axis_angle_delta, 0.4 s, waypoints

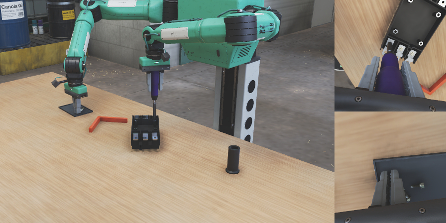R 560 -386 780, 0 0 -100, -2 -100 0, 4. L 467 11 958, 0 0 -100, 87 -50 0, 35. Camera 1588 1117 1479, -68 -63 -37, -68 73 1

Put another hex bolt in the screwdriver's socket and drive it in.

right position: -0.1 0.1 1.5; rotation: 0.57 -0.22 -0.79 0.8; gripper: 0.0
left position: -0.2 -0.2 0.1; rotation: -0.22 -0.82 0.53 0.2; gripper: 0.0
